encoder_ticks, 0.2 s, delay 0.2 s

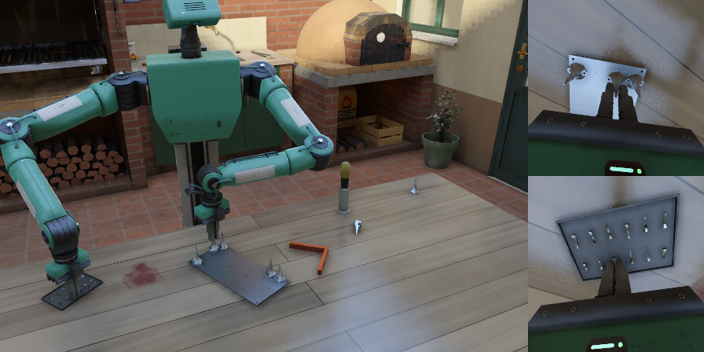R joints 75 58 -106 85 -97 60 -14, 578 -442 775, 0 0 -100, -69 73 0, 2. L joints 63 18 -89 102 64 -87 -63, 474 -15 833, -1 -2 -100, -54 84 -1, 8. Torso joints 678. Base. Camera 1768 -149 1637, -88 21 -42, 24 97 -2
2897,2713,838,3016,948,2730,1891,2,2767,2255,1037,3208,2776,1058,1328,8,678,0,0,2048

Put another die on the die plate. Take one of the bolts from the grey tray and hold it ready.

2895,2713,838,3014,948,2729,1890,0,2761,2254,1033,3201,2768,1066,1326,0,678,0,0,2048
